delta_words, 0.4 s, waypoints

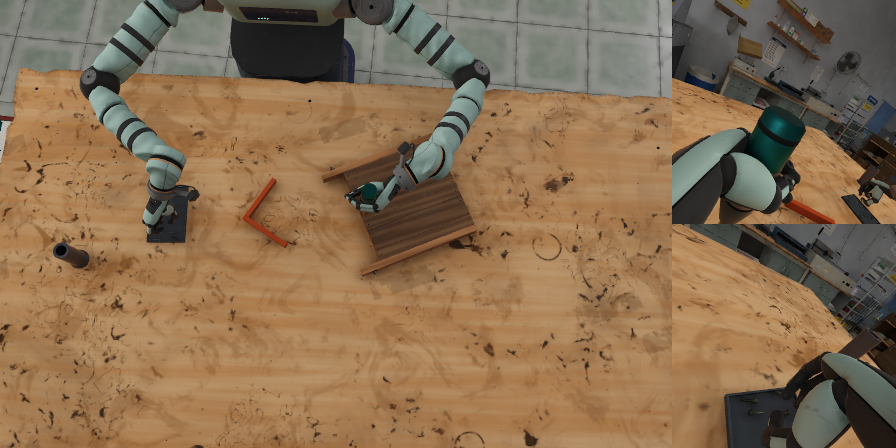R -412 1431 362, 14 98 -15, -73 1 -68, 7, tips 15 26 91, 15 53 91, 5 37 63. L 39 1292 401, -95 26 15, 14 -4 99, 0, tips 14 -44 99, 19 -44 104, 4 -34 99. Base. Camera 1466, 1 97 25, 100 -1 0

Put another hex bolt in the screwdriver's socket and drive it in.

R right 8 down 24 near 10 cw 2 close 1t500500500i500499500m499500500 L left 1 down 8 away 1 tipaway 0t512484490i497517491m500501500
